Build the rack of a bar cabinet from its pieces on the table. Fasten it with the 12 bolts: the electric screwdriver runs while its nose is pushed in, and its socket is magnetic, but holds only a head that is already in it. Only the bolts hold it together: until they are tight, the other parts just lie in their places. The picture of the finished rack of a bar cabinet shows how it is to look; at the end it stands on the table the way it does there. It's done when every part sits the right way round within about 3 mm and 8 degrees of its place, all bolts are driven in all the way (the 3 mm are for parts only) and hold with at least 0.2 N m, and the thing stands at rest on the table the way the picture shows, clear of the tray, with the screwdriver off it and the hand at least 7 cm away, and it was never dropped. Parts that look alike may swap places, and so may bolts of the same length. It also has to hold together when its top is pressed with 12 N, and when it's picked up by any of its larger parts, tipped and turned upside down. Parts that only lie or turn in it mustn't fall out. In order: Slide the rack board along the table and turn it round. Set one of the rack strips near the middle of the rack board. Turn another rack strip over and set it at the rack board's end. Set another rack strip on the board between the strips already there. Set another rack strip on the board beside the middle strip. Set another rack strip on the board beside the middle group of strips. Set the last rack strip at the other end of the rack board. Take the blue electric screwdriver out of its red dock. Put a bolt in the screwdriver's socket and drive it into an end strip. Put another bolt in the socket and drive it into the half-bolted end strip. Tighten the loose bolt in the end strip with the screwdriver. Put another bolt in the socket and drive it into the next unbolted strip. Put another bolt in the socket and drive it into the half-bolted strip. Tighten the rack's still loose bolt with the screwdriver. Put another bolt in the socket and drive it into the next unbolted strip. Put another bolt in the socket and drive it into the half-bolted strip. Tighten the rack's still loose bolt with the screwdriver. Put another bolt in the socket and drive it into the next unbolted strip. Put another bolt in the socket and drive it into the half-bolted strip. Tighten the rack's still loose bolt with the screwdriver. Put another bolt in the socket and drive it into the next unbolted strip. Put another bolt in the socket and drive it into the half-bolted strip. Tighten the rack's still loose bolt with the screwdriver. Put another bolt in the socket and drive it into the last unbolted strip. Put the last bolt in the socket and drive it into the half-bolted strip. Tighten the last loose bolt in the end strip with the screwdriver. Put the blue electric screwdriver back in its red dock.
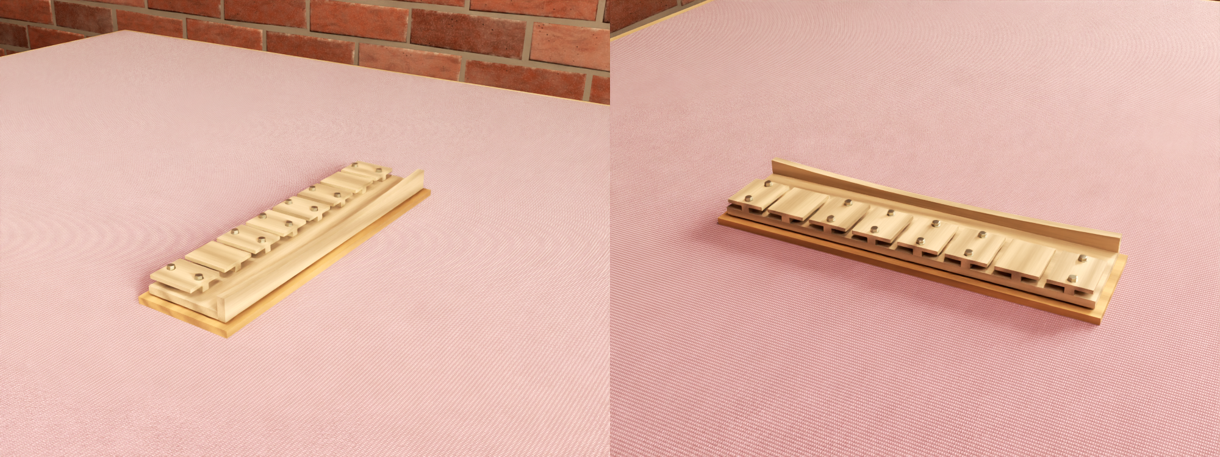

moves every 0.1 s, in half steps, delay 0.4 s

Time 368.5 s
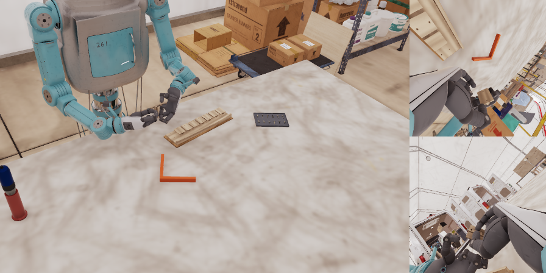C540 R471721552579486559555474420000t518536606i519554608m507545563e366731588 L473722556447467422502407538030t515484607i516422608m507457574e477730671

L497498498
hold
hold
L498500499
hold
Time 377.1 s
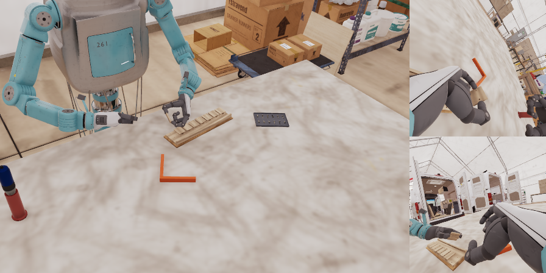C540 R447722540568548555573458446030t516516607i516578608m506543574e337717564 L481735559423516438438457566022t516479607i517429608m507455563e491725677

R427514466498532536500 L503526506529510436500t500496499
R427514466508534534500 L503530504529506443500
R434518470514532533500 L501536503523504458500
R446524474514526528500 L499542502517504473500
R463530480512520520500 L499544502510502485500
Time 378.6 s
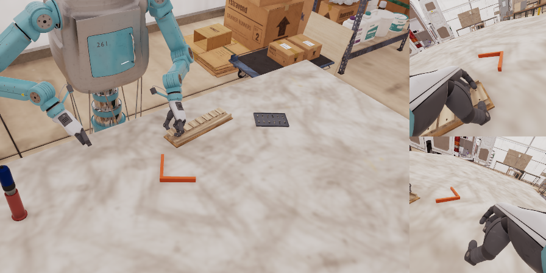C540 R410736524533591523558500418030t516516607i516578608m506543574e312696560 L484758564473591469434506575022t517479607i517429607m507455563e490725670

hold
hold
hold
Li500506498
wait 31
Lt499495498
hold
hold
Li501506498
hold
hold
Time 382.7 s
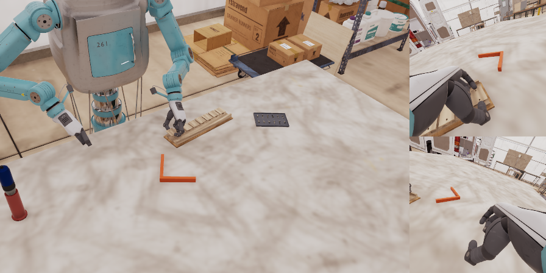C540 R410736524533591523558500418030t516516607i516578608m506543574e312696560 L484758564473591469434506575022t516479607i517429607m507455563e490725670

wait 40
Lt501496498
hold
Lt500496499
hold
hold
L500502500
L500504500497502496500
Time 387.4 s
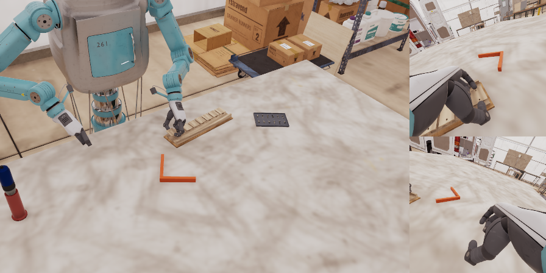C540 R410736524533591523558500418030t516516607i516578608m506543574e312696560 L484758564473591469434506575022t517479607i517429608m507455563e490725670

L502508501496502495500
L502510501496502495500
L502508501
L502508501497500498500
L502506501
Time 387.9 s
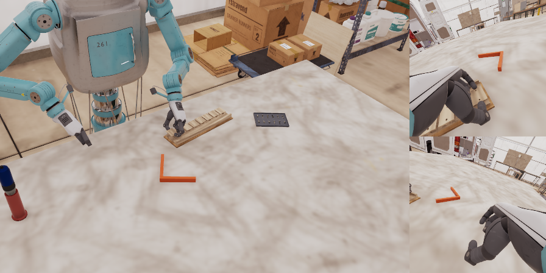C540 R410736524533591523558500418030t516516607i516578608m506543574e312696560 L484758563474591468434508575022t516479607i517429607m507455563e490725670

L500504500
Lt500495498
L500500500
hold
hold
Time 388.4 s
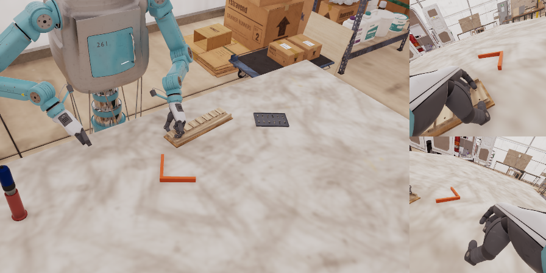C540 R410736524533591523558500418030t516516607i516578608m506543574e312696560 L485760564476591465435512575022t516479607i517429607m507455563e489726672

hold
hold
hold
hold
hold
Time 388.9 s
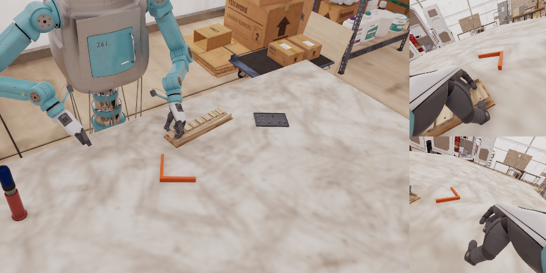C540 R410736524533591523558500418030t516516607i516578608m506543574e312696560 L485761564476591465435512575021t516478606i517430607m507455563e489726672

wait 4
Lt500497499i500504499
Lt500499500i500501500
Lt500501500i500499500
Lt500502500i500498500
Lt500503500
Lt499505501i499495500m500501503
Li499494500m500501507
Lm500501508
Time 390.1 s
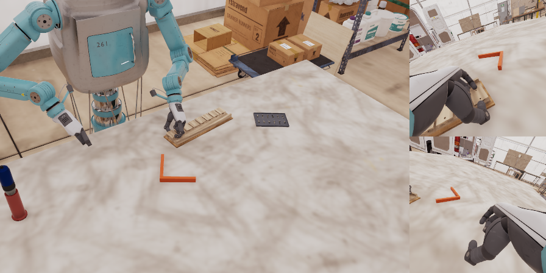C540 R410736524533591523558500418030t516516607i516578608m506543574e312696560 L485760564476591465435512575021t517478607i517429607m507455563e489726672

Lt500501500m500501507
Lm500500505
hold
hold
hold
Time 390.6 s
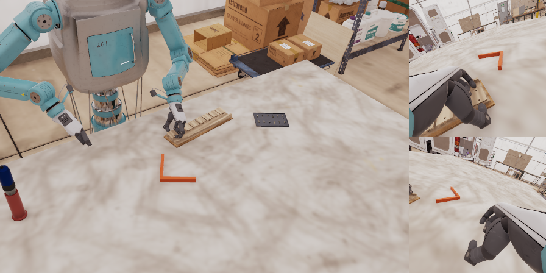C540 R410736524533591523558500418030t516516607i516578608m506543574e312696560 L485761564476591465435512575029t516484607i516423607m507456569e489726672

hold
Lm500500501
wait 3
L500498500
L500494500
L501488503
L502484508
L507478513
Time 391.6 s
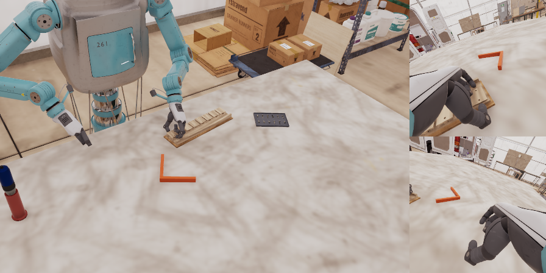C540 R410736524533591523558500418030t516516607i516578608m506543574e312696560 L485761564476591465435512575030t516484607i516422607m507456574e489726672

L509474517
L511474522
L511476522
L508482518
L506488510
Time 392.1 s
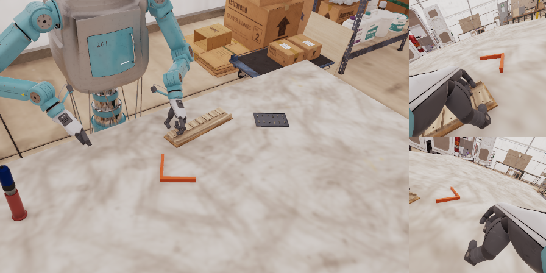C540 R410736524533591523558500418030t516516607i516578608m506543574e312696560 L486756566476591465435512575030t516484607i516422607m507456574e491725673

hold
L502500501
hold
hold
hold
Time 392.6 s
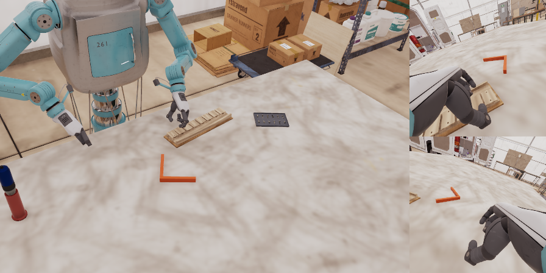C540 R410736524533591523558500418030t516516607i516578608m506543574e312696560 L488751570476591465435512575030t516484607i516422607m507456574e494723677

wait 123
B500495500
B500484500
B500471500
B500458500
B501449500
B501442501
B500439501
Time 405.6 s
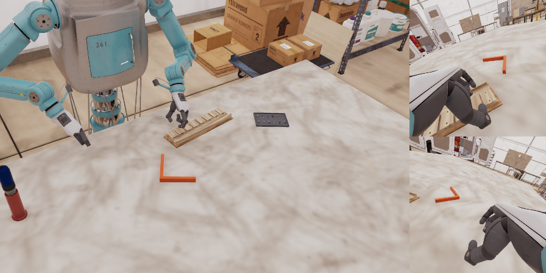C540 R408736523533592523558500418030t516516607i516578608m506543574e309696558 L486752569476591465435512575030t516484607i516422607m507456574e492723676

B500438501
B501440500
B501446500
B500454500
B500464500
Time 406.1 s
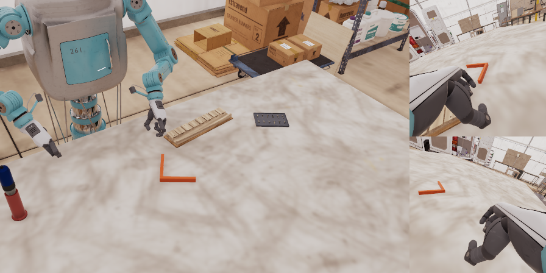C540 R385736506533591523558500419030t516516607i516578608m506543574e287696541 L463752552476591465435511575030t516484607i516422607m507456574e469723659

B500477500
B500490500
hold
hold
hold
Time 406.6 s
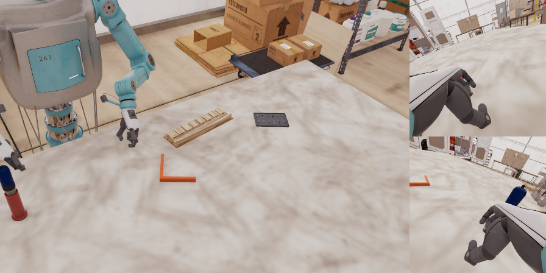C540 R362736490533591523558500419030t516516607i516578608m506543574e264696525 L440751536476591465435512575030t516484607i516422607m507456574e446723643

hold
hold
hold
hold
hold
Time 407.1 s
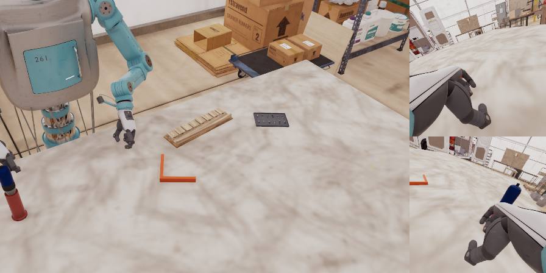C540 R360736488533591523558500419030t516516607i516578608m506543574e262696524 L438751535476591465435512575030t516484607i516422607m507456574e444723642

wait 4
Rt500500501i500501502m500500501
Rt501496508i500507510m500501512
Rt502486515i502517516m499511532
Rt498478515i503521514m498539547
Rt499477508i504516507m499559538
Ri504506501m499551518
Rt500493499i503504499m500524502
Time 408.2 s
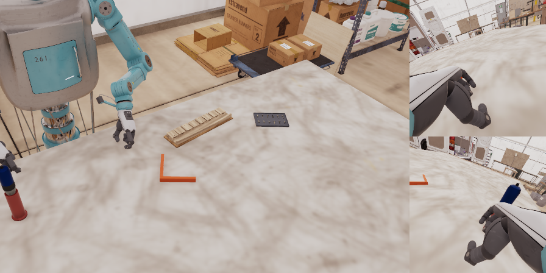C540 R360736488533591523558500419035t517514612i516583615m506543581e262696524 L438751534476591465435512575030t516484607i516422607m507456574e444723642

Rm500510499
hold
hold
hold
hold
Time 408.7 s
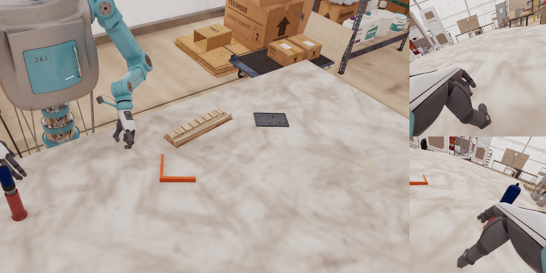C540 R360736488533591523558500419096t516489623i521603625m504602625e262696524 L438751534476591465435512575030t516484607i516422607m507456574e444723642

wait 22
Rt499502501i500499500
R502498501496498503500t499510501i500494501m500494500
R503496499489496508500t500509501i500492501m500488500
R506494501478490515500t500506501i500492501
R510490503467484523500i500494500m500495500
R510486506453480531500m500498500
R512484507444476535500
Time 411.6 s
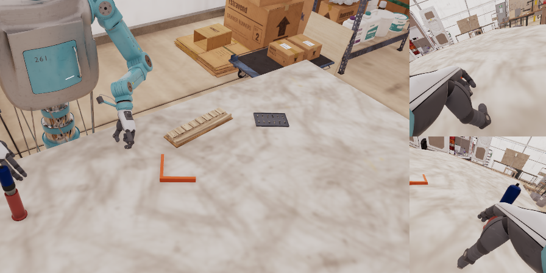C540 R360736488532592523558499419096t515490624i521603625m504605625e262696524 L438751534476591465435512575030t516484607i516422607m507456574e444723642

R512484507440474538500t500500499
R512488507439474539500t500502499
R510488506439474539500t500502500i500498500m500499500
R509488505437474539500t500506501i500495501m500497500
R509490505437474536500t500501500i500501500m500501500
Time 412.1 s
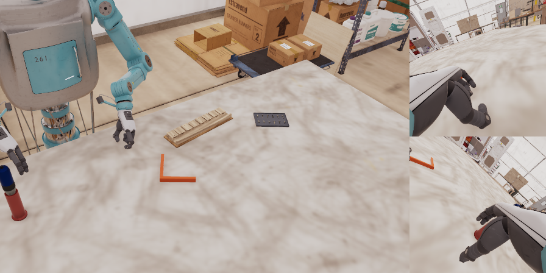C540 R362733488509599492571488431083t515497625i521594625m504594625e268699520 L438751534476591465435512575030t516484607i516422607m507456574e444723642

R511492504436476533500m500501500
R512496502434478532500
R512500502432478531500i500501500
R511502497433480527500
R511504492436482524500e499504506
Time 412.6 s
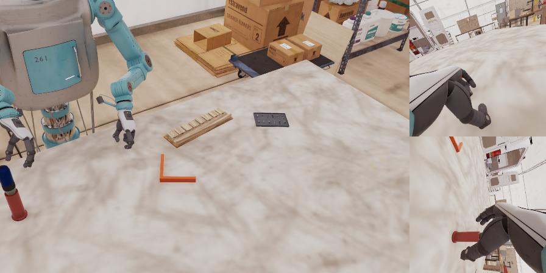C540 R364729488486578439590484460076t515501625i521591626m504593625e276705519 L438751534476591465435512575030t516484607i516422607m507456574e444723642

R508506482446486518500
R506504469458490513500
R502502460473492508500
R499500456
R498500462497500501500
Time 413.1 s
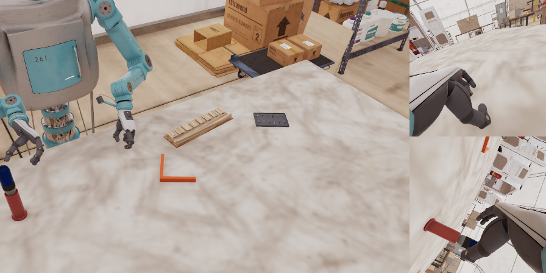C540 R367727486487524404599493485080t515499624i521594625m504594625e278709523 L438751534476591465435512575030t516484607i516422607m507456574e444723642

R498502474
R499502486500500500500
hold
hold
hold
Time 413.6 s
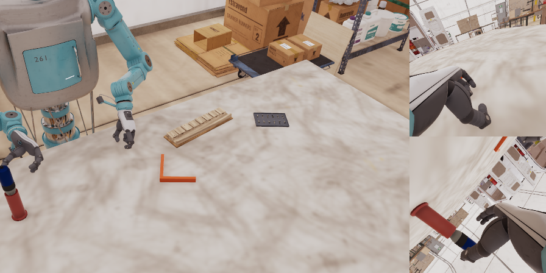C540 R367727476492502400600497492080t515499624i521594625m504594625e278706521 L438751534476591465435512575030t516484607i516422607m507456574e444723642

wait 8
R499500497
R499500490
R497500480
R498500467
R496502454
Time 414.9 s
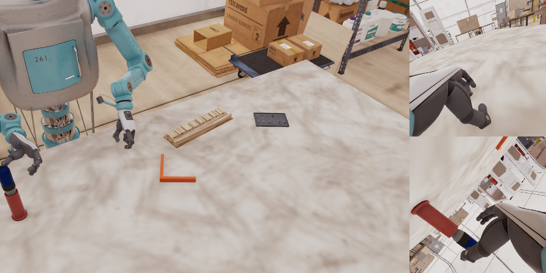C540 R367727474492502400600497492080t515499624i521594625m504594625e278706520 L438751534476591465435512575030t516484607i516422607m507456574e444723642

R494504444
R495502440
R495500440
R495500443e503484481
R495502447
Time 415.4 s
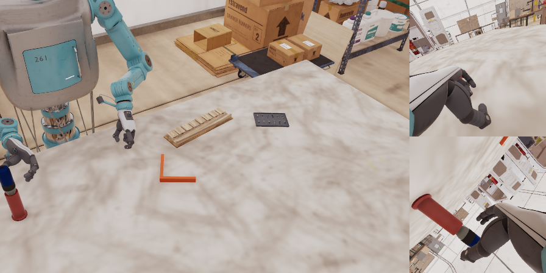C540 R367728466492502400600497492080t515499624i521594625m504594625e277704519 L438751534476591465435512575030t516484607i516422607m507456574e444723642

R495504451
R495502460
R496500470
R498500478
R498498483
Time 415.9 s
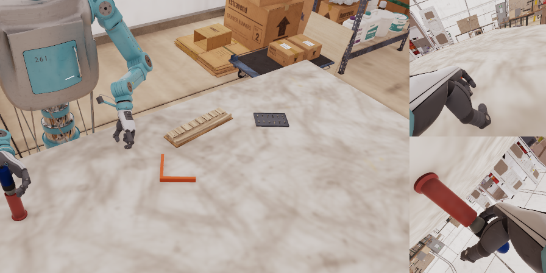C540 R365728451492502400600497492080t515499624i521594625m504594625e278701515 L438752534476591465435512575030t516484607i516422607m507456574e444723642

R500498488
R499500493
hold
hold
hold
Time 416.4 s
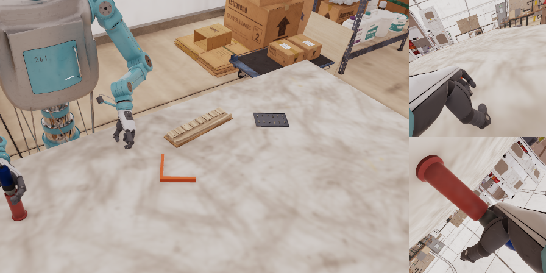C540 R365728444492502400600497492080t515499624i521594625m504594625e279700513 L438751534476591465435512575030t516484607i516422607m507456574e444723642

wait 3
Rt500501500i500496500
Rt505513501i500473495m500487498
Rt512535497i500450474m501464485
Rt516550487i499453447m501448457
Rt513549481i500475448m501461446
Rt507529485i500497466
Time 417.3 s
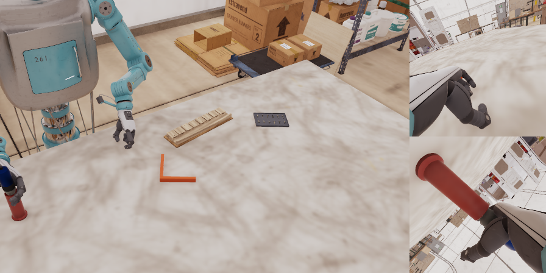C540 R365728444492502400600497492077t515500625i521591625m504594625e280700513 L438751535476591465435512575030t516484607i516422607m507456574e444723642

Rt503515490i500502486
Rt501510492i500505485m500500487
Rt500510490i500507485m500501486
Rt501505497i500507483m500502485
R499500502t500502499i501509484m500503484
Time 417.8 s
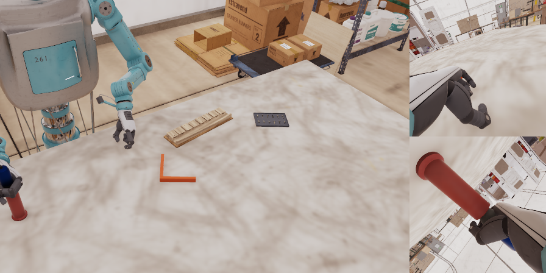C540 R365728443492502400600497492000t533555610i520538577m505539578e280700513 L438752534476591465435512575030t516484607i516422607m507456574e444723642

R499498502t500503499i501509481m501504483
R500494500t500505497i501511482m501505482
R500486500t500506496i501510481m501506481
R499474502
R499462502t499505496m500507480
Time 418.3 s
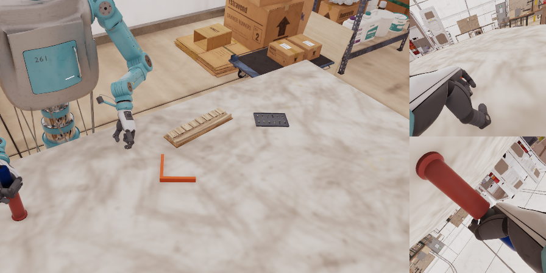C540 R365728443492502400600497492000t535561605i520537576m505537577e280700513 L438752534476591465435512575030t516484607i516422607m507456574e444723642

R500450500t498506496i501511481
R501438498
R500430496t498506496m500507480
R499426497i501511481
R499424497t498507496i501511480e488460484
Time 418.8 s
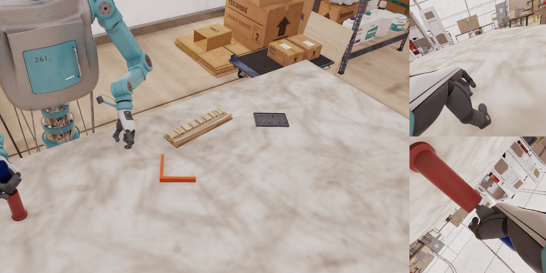C540 R364723444492502400600497492000t535563603i520536575m505536575e278698512 L438751534476591465435512575030t516484607i516422607m507456574e444723642

R500430500m501507479
R502436501t498507496
R502450501i501511480
R500466500t498508495m501507479
R498480499i501510479m501507478
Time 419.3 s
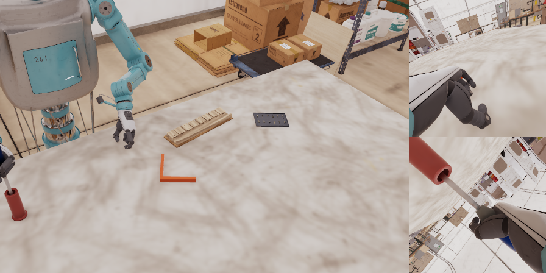C540 R364704443492501400600497492000t535564602i520536575m505535574e275690509 L438751534476591465435512575030t516484607i516422607m507456574e444723642

hold
hold
hold
Rt497509494i501511479
Rm500508478
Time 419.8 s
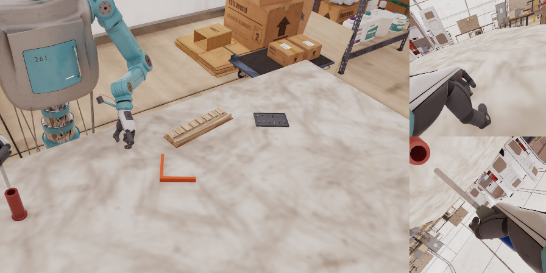C540 R364694443492501400600497492000t535564603i519535574m506534574e274685507 L438752534476591465435512575030t516484607i516422607m507456574e444723642

hold
R500498500503500499500
Ri502511478
R500498500m501508478
hold
Rt497509494
hold
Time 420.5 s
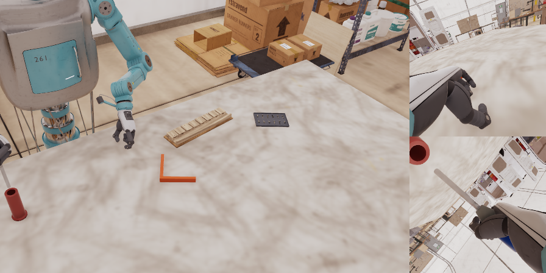C540 R364695443492502400600497492000t535565602i519535574m505534573e274685507 L438752534476591465435512575030t516484607i516422607m507456574e444723642

hold
hold
hold
hold
Rt497510494
hold
hold
Rt497510493
hold
hold
hold
hold
Ri503511479
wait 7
Rt497510493
Ri502511479
hold
hold
hold
Rt498509494
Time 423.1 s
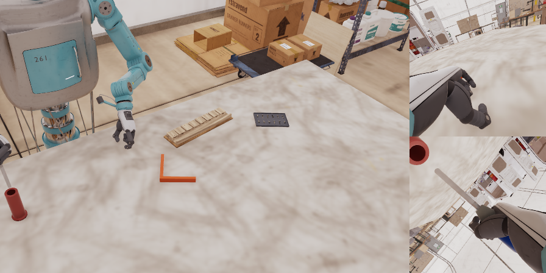C540 R364694443492502400600497492000t536566601i520534573m506533573e274685507 L438752534476591465435512575030t516484607i516422607m507456574e444723642

hold
hold
hold
hold
hold
hold
hold
Ri501511479
hold
hold
hold
Rt498508495
hold
hold
Rm500509479
hold
hold
hold
Rt497507496
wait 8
Ri502512480m501509480
hold
hold
hold
hold
hold
hold
B500503500
B500508500
B500516500
Rt497507496 B500523500
B500531500
B501537500
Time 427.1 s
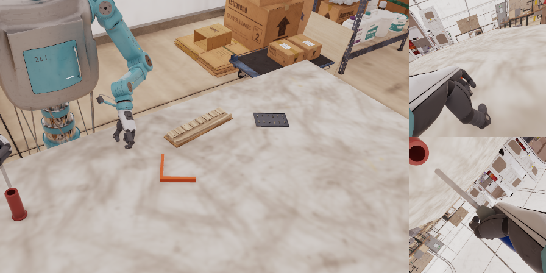C540 R365695443492502400600497492000t536566601i519534573m506533573e274685507 L439751535476591465435512575030t516484607i516422607m507456574e444723642

B501544499
B501549499
B500554500
B500559500
B500563500
